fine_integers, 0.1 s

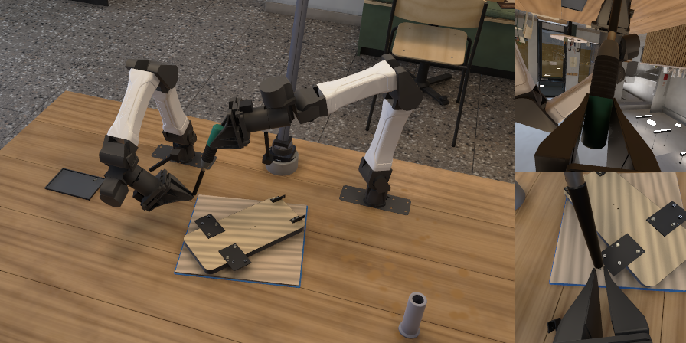R 321 -162 104, -23 69 -69, 92 39 8, 10. L 287 -95 270, 29 -93 -23, 96 28 8, 30. Camera 1355 363 1150, -73 -24 -64, -32 95 1
32092,-16175,10371,-13086,-20510,-6581,1046,28671,-9469,27010,11785,14758,-8322,2971

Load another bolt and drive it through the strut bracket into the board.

32163,-16437,10099,-13057,-20476,-6561,1646,28537,-9293,27058,11843,14871,-8310,1971
